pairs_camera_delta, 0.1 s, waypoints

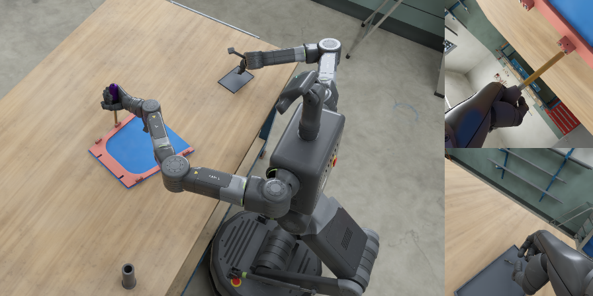R 80 -349 2257, -34 48 81, 27 -78 57, 0, tips 17 36 106, 18 58 108, 7 43 74, -10 41 66, -21 39 59. L -465 -172 1882, -98 12 -12, 17 72 -67, 0, tips 36 -63 103, 20 -36 71, 5 -34 71, -9 -30 66, -21 -29 65. Base. Camera 1631, 12 -58 -80

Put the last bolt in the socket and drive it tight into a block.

R: position x=+0 y=+0 z=+0 thumb thumb_x=+0 thumb_y=+0 thumb_z=+0 index index_x=+0 index_y=+0 index_z=+0 middle middle_x=+0 middle_y=+0 middle_z=+0 ring ring_x=+0 ring_y=+0 ring_z=+0 little little_x=+0 little_y=+0 little_z=+1 | L: position x=+1 y=-2 z=+1 rotation rx=-0.1 ry=+0.1 rz=+0.3 thumb thumb_x=-1 thumb_y=-1 thumb_z=+0 index index_x=+1 index_y=-8 index_z=-15 middle middle_x=+0 middle_y=-9 middle_z=-13 ring ring_x=-2 ring_y=-12 ring_z=-10 little little_x=+0 little_y=-10 little_z=-18 | base forward=+0 left=+0 turn_left=+0.0
